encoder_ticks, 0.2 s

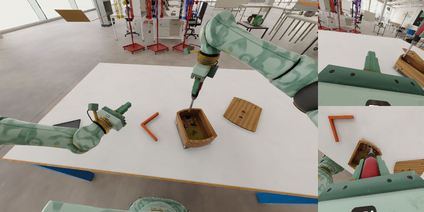R joints 99 24 -73 83 134 -131 46, 560 -120 1004, 1 2 -100, 87 -50 0, 35. L joints 91 64 -124 134 -29 -65 -45, 496 183 933, 90 -42 -11, -42 -91 0, 0. Torso joints 262. Base. Head 6 48. Camera 177 8 1296, 67 6 -74, 10 -100 0
3170,2323,1215,2992,3570,554,2568,35,3085,2781,634,3573,1717,1310,1539,0,262,0,0,2048,2111,2591

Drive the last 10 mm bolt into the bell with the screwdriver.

3137,2325,1220,3000,3528,575,2552,24,3085,2782,634,3573,1717,1310,1540,0,263,0,0,2048,2111,2591
